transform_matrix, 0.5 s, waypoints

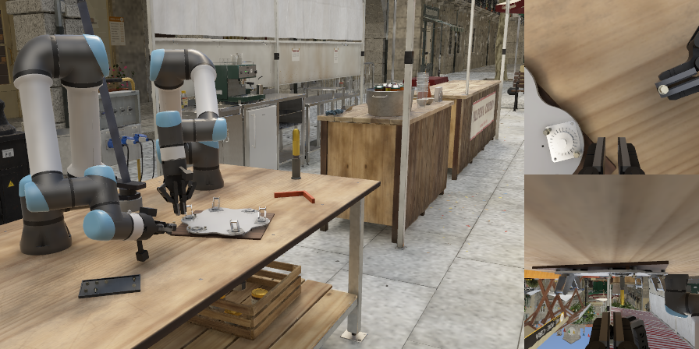R 430 -272 76, 0 95 -30, -100 0 0, 3. L 398 -180 111, 17 -9 -98, -41 -91 2, 11. Camera 1423 -1412 576, -49 84 -23, 86 50 -2
right matrix: 0.001 -1.000 0.003 0.430 -0.303 0.003 0.953 -0.272 -0.953 -0.002 -0.303 0.076; gripper: 0.003
left matrix: 0.897 -0.406 0.174 0.398 -0.395 -0.914 -0.094 -0.180 0.197 0.015 -0.980 0.111; gripper: 0.011

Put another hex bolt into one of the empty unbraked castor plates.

right matrix: 0.000 -1.000 0.003 0.430 -0.303 0.002 0.953 -0.272 -0.953 -0.001 -0.303 0.076; gripper: 0.000
left matrix: 0.494 -0.863 0.111 0.424 -0.841 -0.506 -0.193 -0.232 0.223 0.002 -0.975 0.135
